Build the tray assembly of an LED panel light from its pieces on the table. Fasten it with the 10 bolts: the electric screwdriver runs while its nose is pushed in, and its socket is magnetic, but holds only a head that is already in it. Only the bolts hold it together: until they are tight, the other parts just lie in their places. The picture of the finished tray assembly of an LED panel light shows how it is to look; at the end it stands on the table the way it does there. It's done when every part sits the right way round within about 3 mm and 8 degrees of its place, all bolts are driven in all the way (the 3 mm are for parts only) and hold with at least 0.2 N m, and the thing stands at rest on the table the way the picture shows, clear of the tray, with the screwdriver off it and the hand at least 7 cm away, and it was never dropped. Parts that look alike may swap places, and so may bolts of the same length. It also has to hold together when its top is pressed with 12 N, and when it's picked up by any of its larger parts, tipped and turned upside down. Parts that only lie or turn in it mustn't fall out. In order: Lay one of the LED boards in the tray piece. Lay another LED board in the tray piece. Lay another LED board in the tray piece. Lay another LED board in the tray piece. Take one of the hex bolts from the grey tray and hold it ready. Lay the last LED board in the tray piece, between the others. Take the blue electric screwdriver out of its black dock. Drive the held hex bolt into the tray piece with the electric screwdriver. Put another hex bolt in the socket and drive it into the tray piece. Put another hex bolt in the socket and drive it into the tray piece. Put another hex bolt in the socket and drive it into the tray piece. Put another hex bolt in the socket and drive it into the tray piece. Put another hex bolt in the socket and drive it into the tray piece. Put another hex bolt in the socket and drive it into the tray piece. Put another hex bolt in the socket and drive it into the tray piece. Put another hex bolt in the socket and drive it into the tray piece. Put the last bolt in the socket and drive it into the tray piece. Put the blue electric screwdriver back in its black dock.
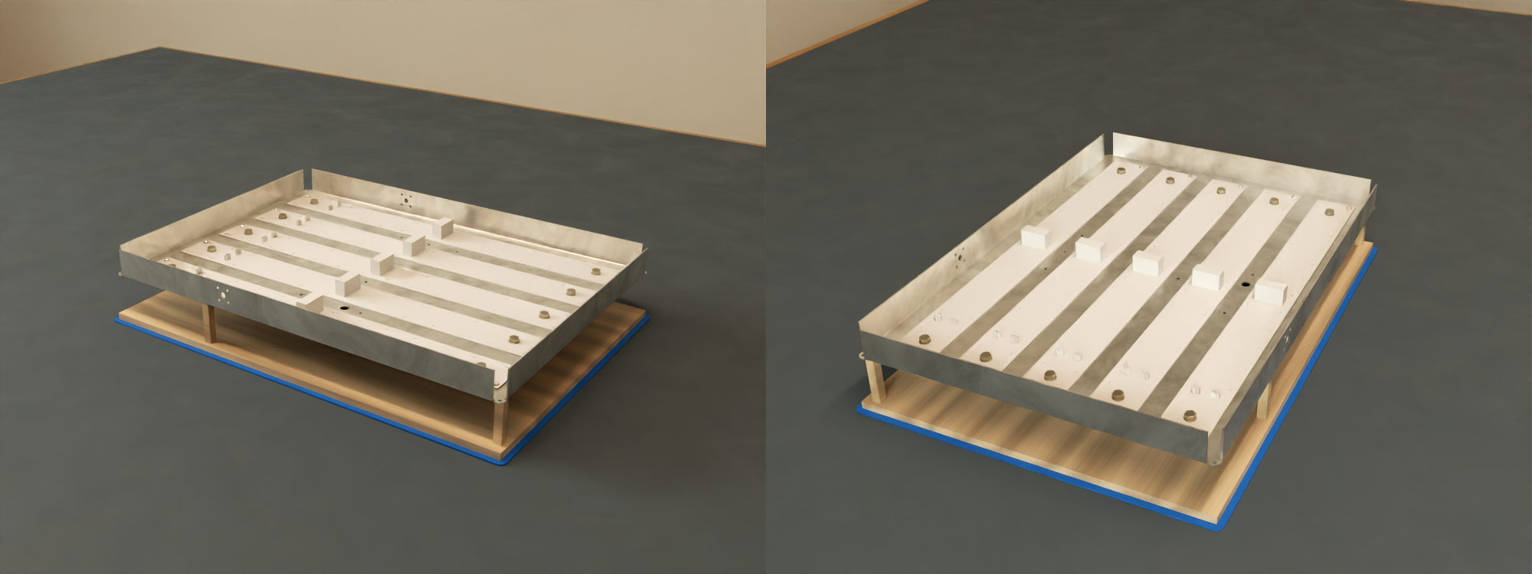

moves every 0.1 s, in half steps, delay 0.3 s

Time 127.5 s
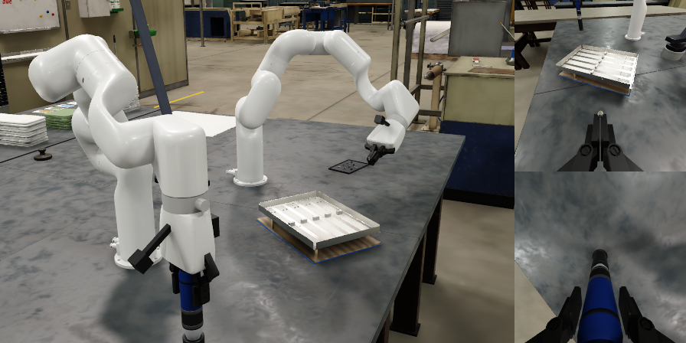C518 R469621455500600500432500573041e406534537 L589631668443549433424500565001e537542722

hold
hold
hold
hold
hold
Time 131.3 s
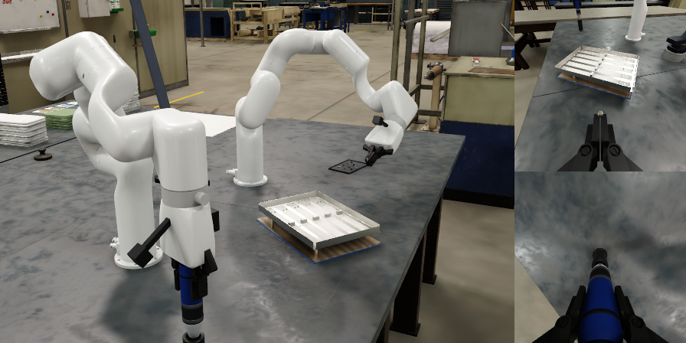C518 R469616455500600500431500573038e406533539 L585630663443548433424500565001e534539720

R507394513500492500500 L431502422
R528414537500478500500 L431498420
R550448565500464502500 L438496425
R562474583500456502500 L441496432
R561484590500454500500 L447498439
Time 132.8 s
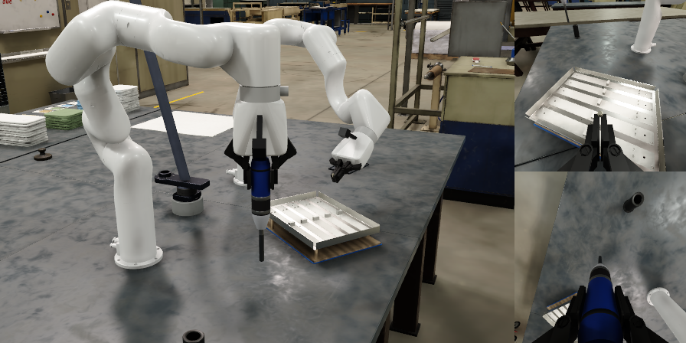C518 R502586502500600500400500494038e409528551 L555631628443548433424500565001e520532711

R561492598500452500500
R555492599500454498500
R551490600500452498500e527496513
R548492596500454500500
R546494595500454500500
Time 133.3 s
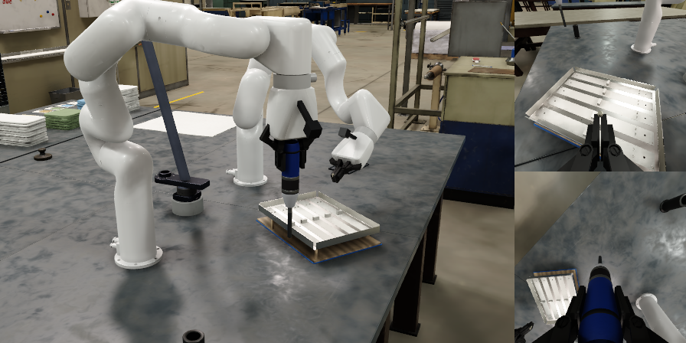C518 R518584526499600501412500453038e416526553 L555631628443548433424500565001e520532711

R544494597500452500500
R541494598500452500500
R539490602502452500500
R535492599500454500500
R535492601500454498500
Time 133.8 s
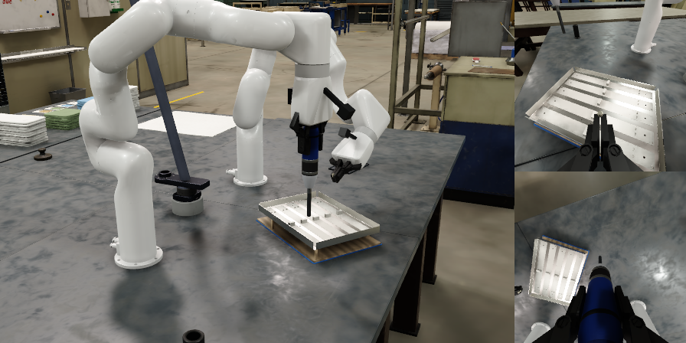C518 R530583551499600500440500420038e425525562 L555631628443548433424500565001e520532711

R533492603500454498500
R533488603500452500500
R532486604500452500500e536514568
R530488606500452500500
R530488604500454500500
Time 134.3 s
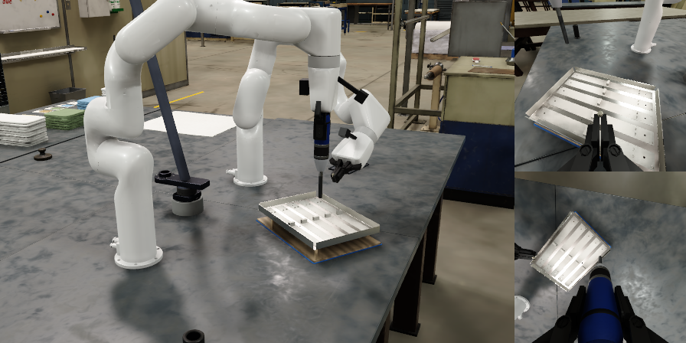C518 R539581578500600500478500403038e434526576 L555631628443548433424500565001e520532711

R531492600500454500500
R529492602500454500500
R530490608500454498500
R528492607500456500500
R526496587500462500500
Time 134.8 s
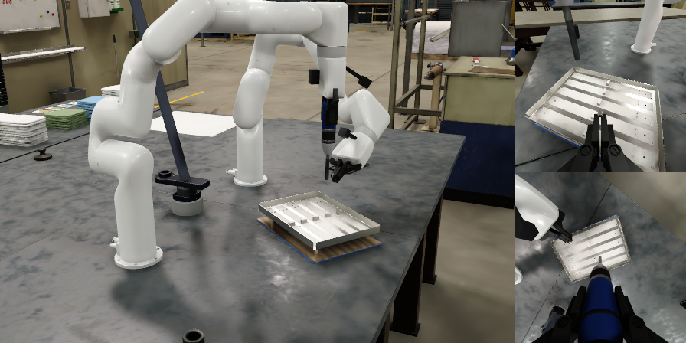C518 R547579605499600500520500402038e444532591 L555631628443548433424500565001e520532711

R516506550502478500500
R506516517502492498500
R502514498
hold
hold
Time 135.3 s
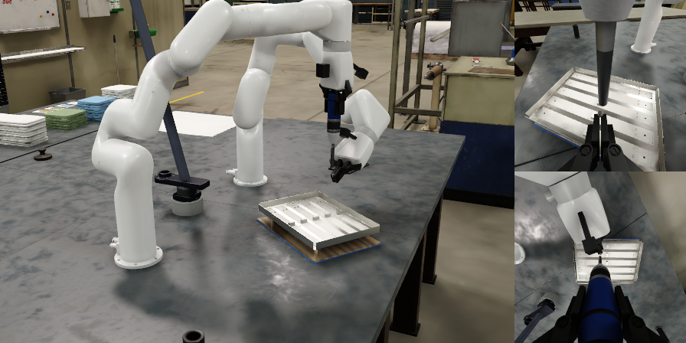C518 R552580626499600500549500413038e453539598 L555631628443548433424500565001e520532711

R500496498500500500500
hold
hold
hold
hold
hold
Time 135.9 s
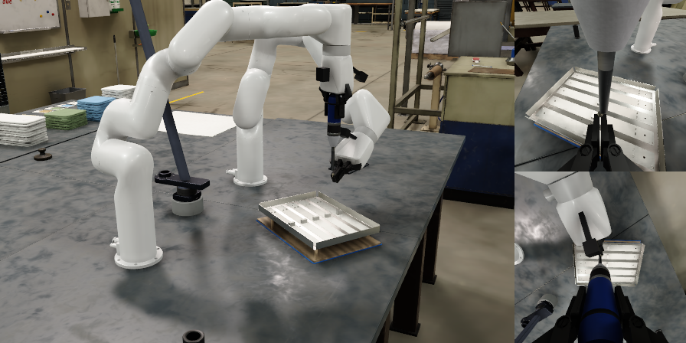C518 R552581625500600500549500413038e452539598 L555631628443548433424500565001e520532711

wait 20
R500498500
R504504497
R505506495 L500498500
R503506495
R500502500
hold
hold
hold
hold
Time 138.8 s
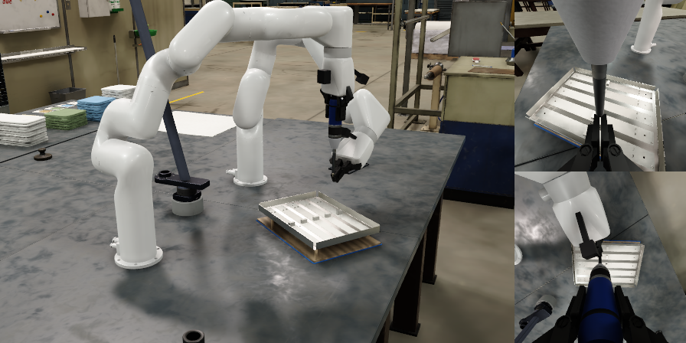C518 R553583625500600500549500413038e452539598 L555630628443548433424500565001e520531711

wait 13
R498498498
R496500499
R498502498
R500502498e497502507
R500502498500502500500
R502502498500506500500
R504502497500510500500
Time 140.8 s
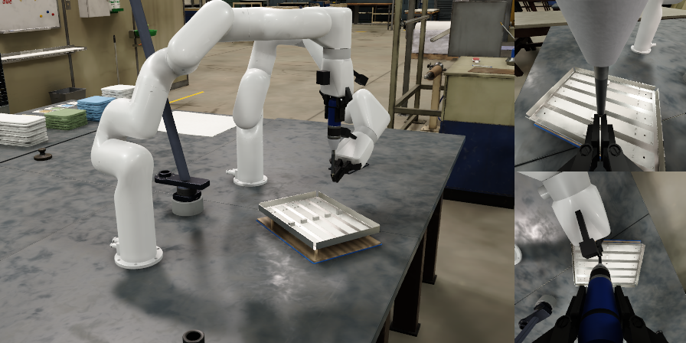C518 R552583625500600500549500413038e451538598 L555630628443548433424500565001e520531711

R504502497500514500500
R504502499498518500500
R502500500498522500500
R502500500498526498500
R500498500500528498500
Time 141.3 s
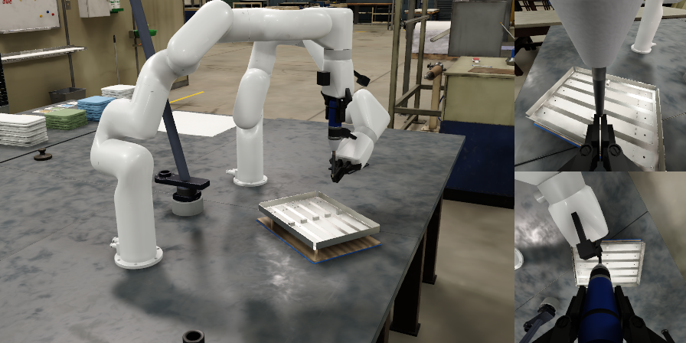C518 R553584624499600501542501409038e452539599 L555631628443549433424500565001e520531711

R498500502500530498500 L500498502498500502500
R498500502500534498500
R498500502498536500500
R498500500500538500500
R500500500500540500500
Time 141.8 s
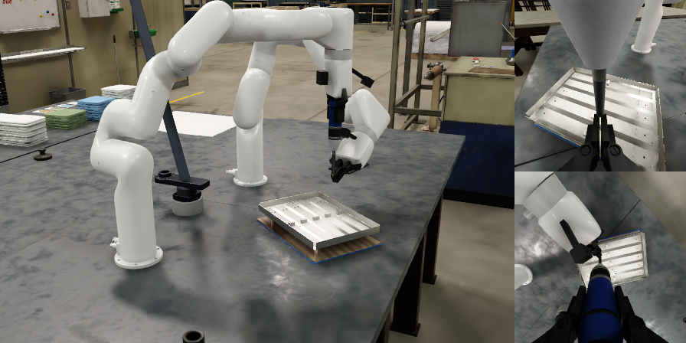C518 R552584625499600500518501402038e451539600 L555631628443548433424500565002e521532711

R502500500500542500500
R502500502500546500500
R504498499500552500500
R504500499500558500500e503510516
R504500497500564500500
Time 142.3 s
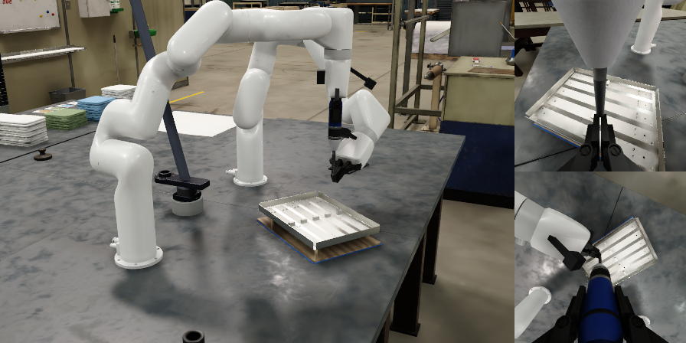C518 R552584625499600501482500402038e452540601 L555631628443548433424500565002e521532711

R500500500498572498500
R500498500498576498500
R500498498498578498500
R500498498500580498500
R500498498500576498500
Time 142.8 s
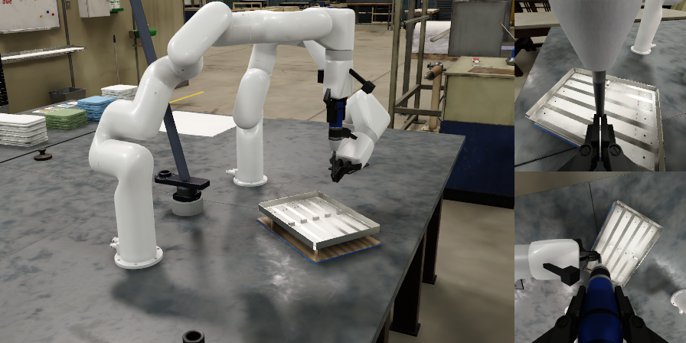C518 R553584625499600501431500428038e452542604 L555630628443548433424500565002e521532711

R500498498498570500500
R500498498498558500500e499508515
R500498500498538498500
R500498502498502498500
R500498500498476498500
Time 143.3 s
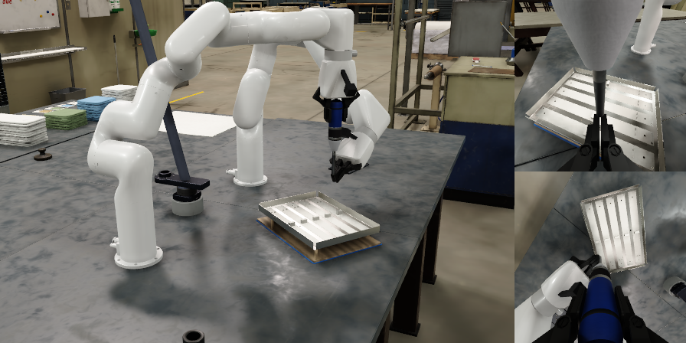C518 R553584624499600502401499487038e451542606 L555630628443548433424500565002e521532711

R502498498500478500500
hold
hold
hold
hold
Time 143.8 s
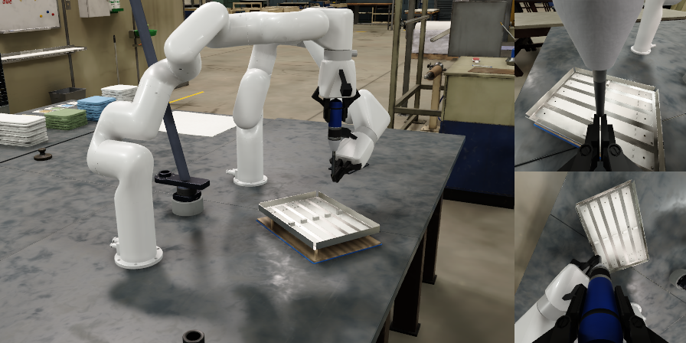C518 R553584625499600501401499485038e452543606 L555630628443548433424500565001e521532711

R500498498
hold
hold
hold
hold
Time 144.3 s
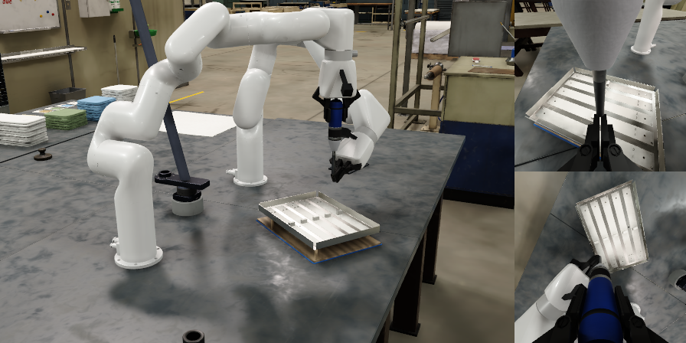C518 R553584625499600501401500485038e451542606 L555630628443548433424500565001e521532711

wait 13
Re498494490
Re498486478
Re500484471
Re500484469
hold
hold
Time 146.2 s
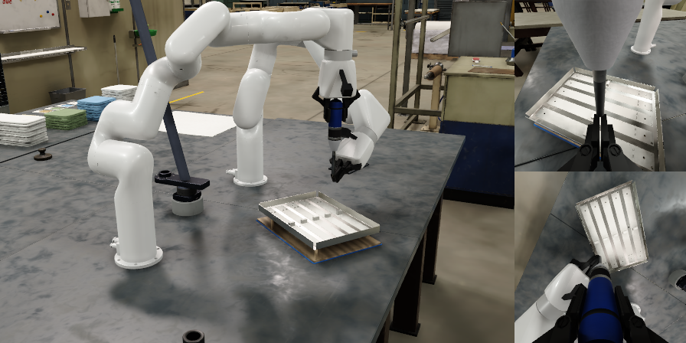C518 R553584625499600501401500485038e451541603 L555630628443548433424500565002e521532711

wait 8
L500500500500500500514
L500500500500500500505
R500498500
L500500500
hold
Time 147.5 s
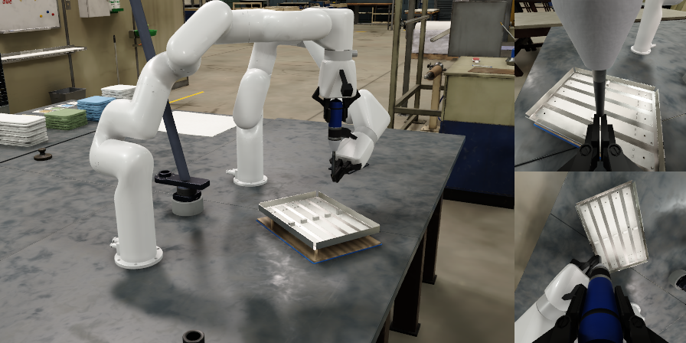C518 R553584624499600501401500485038e452540601 L555630628443548433424500565002e521532711

R498490500500498500500 L505502505500498498500
R496480501500494500500 L513502514502496498500
R478484502500482498500 L527500533504488497500
R450500504500466498500 L543500550505482497500
R426520505500454500500 L553504567509470494500
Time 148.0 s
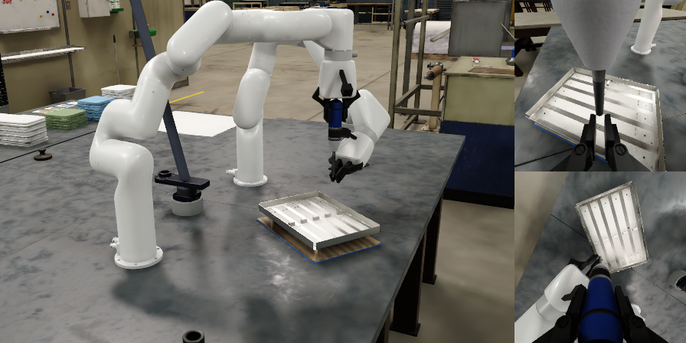C518 R552584624499600500401499484038e452540601 L555631629444548433423501564011e520531712

R409530504500444502500 L551508579516456491503
R403536504500440500500 L543510581524446489500
R399540506500438500500 L530510576528440488500
R401538506500438500500 L518512568529440492494
R403532504500438502500 L516514568529440494500
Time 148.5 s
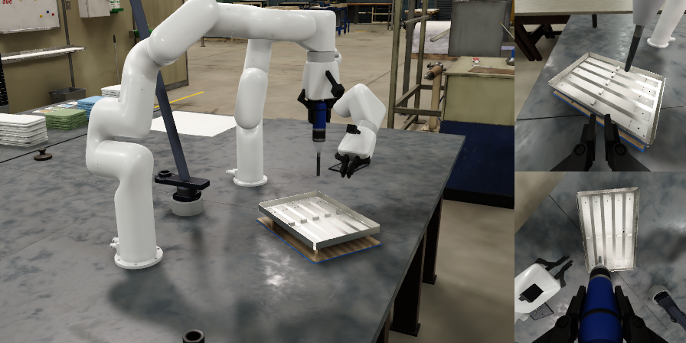C518 R536587625500600500414500449038e434528587 L567632645466557426409500542012e508527715

R407536503500440502500 L517516572532440497500
R417544503500446502500 L516514570533440501500
R440548504500462500500 L517512572532440506500e436506487
R467550501500482500500 L517512574532440508500
R492542500 L517512572531440510500
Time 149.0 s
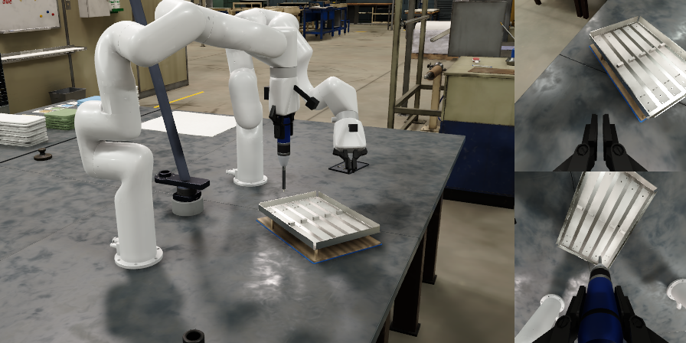C518 R512598626500600500452500412038e425525562 L572635663506577436401500490007e485525715

R500534500500500502500 L514512571529438512500
R502518502 L513512571526438515500
L513512575522438518500
L513510573518440519500
L513510573516438519500e515504462
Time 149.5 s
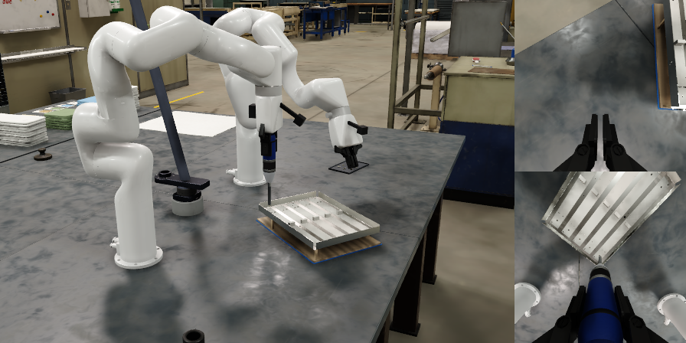C518 R506609626500600500464500407038e424525561 L576638682525591468421500439007e476526710

L514510571514438520500
L516510568510438520500
L514510571508436521500
L513508573506436519500
L511510573502436520500
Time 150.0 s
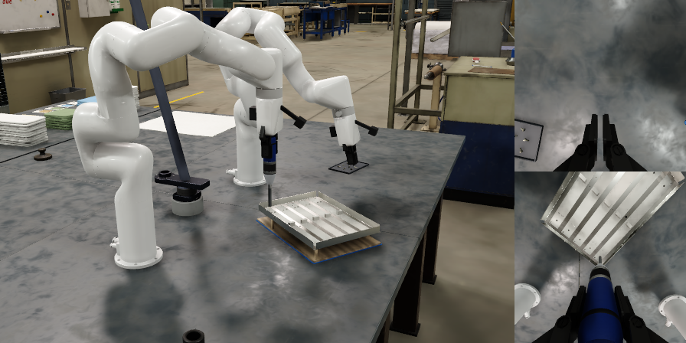C518 R506610626500600500464500407038e424525561 L580641701518598494465500406007e482527703

L509510572500434518500
L508510568499436516500
L508512568499436515500
L511512571497434513500
L514510567494434511500
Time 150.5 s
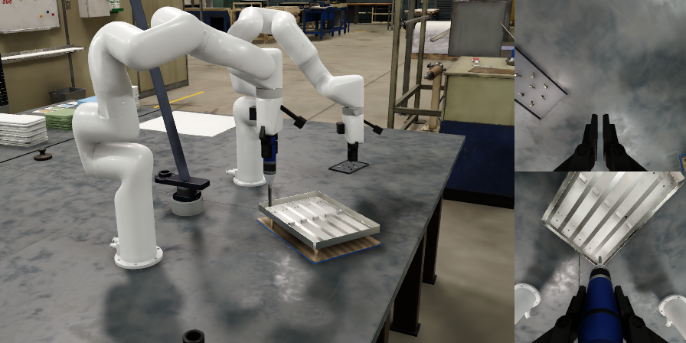C518 R506610626500600500464500407038e424525561 L583644720501600501522501402007e495525709

L516510568494434509500
L516512568494432509500
L516512566493434507500
L516510566493436506500e517514562
L514512571493434504500
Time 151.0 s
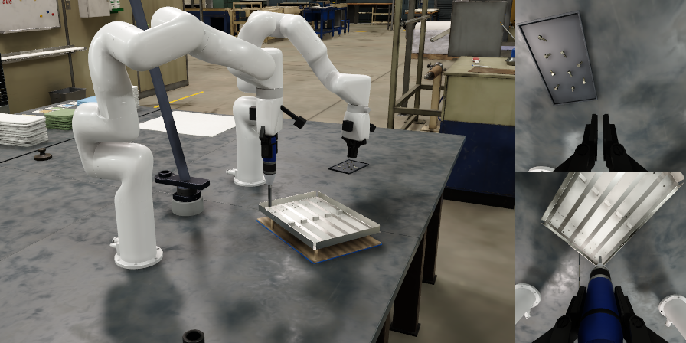C518 R506610626500600500464500407038e424525561 L586647738491599494573502431007e505527728

L516514566491434504500
L513514563491434504500
L509514563490436502500
L512520551494450499500
L510536539496464499500
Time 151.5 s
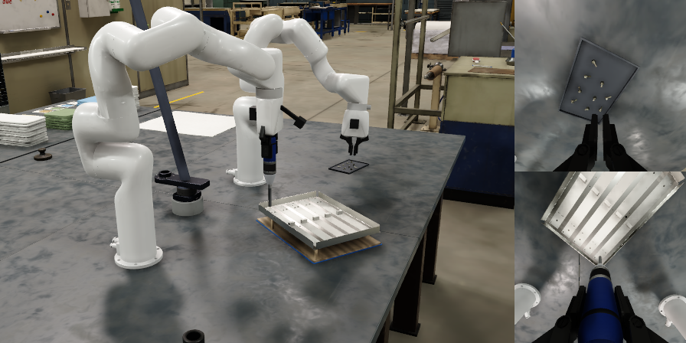C518 R506610626500600500464500407038e424525561 L590650755494598481599503485007e509531742

L508542517498482500500
L504538509
L502522500500500498500e506510519
L500512498
hold
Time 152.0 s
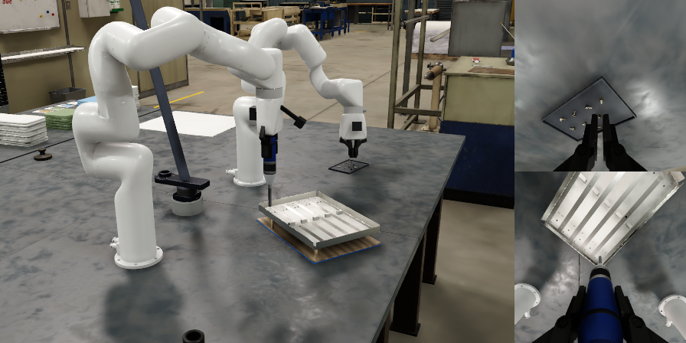C518 R506610626500600500464500407038e424525561 L592657765500597476598505519007e513535750

L502500498
hold
hold
L500498500
hold
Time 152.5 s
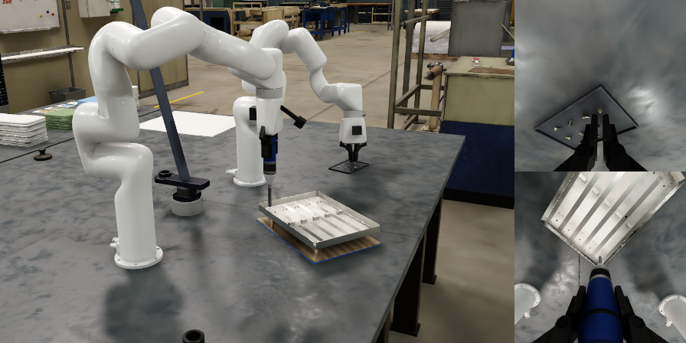C518 R506610626500600500464500407038e424525561 L592660765501597475598504518007e513536751

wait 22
R500498500
R500502500 L500504500
R500506498 L500506502
R498506498 L500508502
R500502500 L500506502
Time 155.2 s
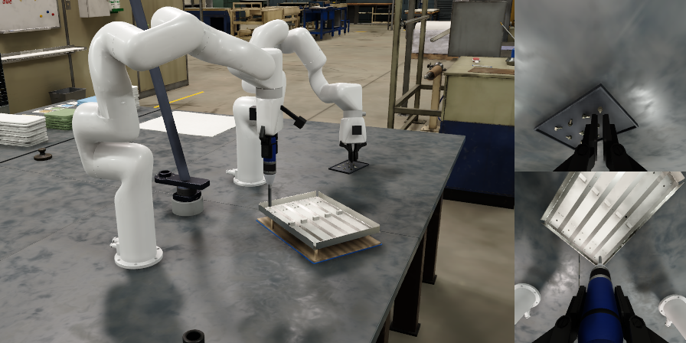C518 R506610626500600500464500407038e424525561 L592659765501597475598504518007e513536751

R500500502 L498506498
R500502500 L498506498
L500504500
hold
R500502500 L500502500500500500493
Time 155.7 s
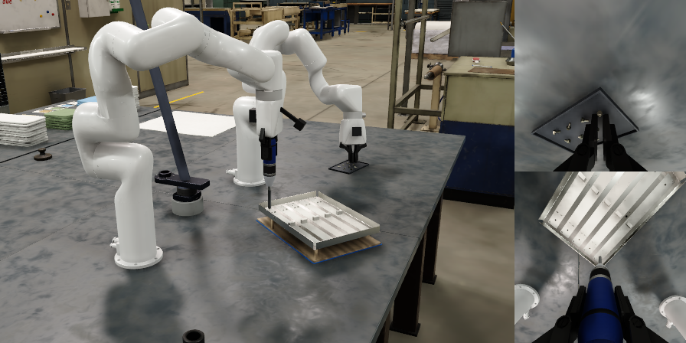C518 R506611626500600500464500407038e424525561 L592661765501597475598504518007e513536752

hold
hold
hold
hold
hold
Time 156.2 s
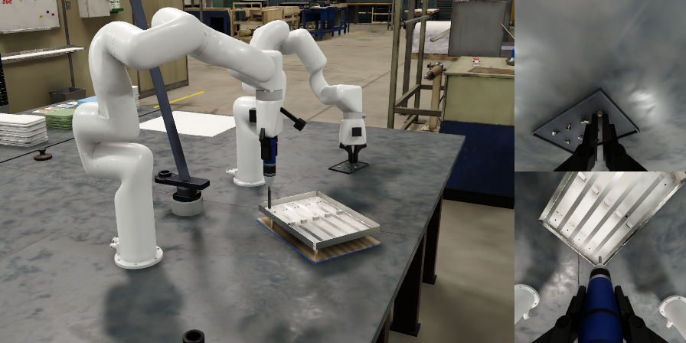C518 R506611626500600500464500407038e424525561 L593661766501597476598503518003e513536752

hold
R500502500
hold
hold
hold
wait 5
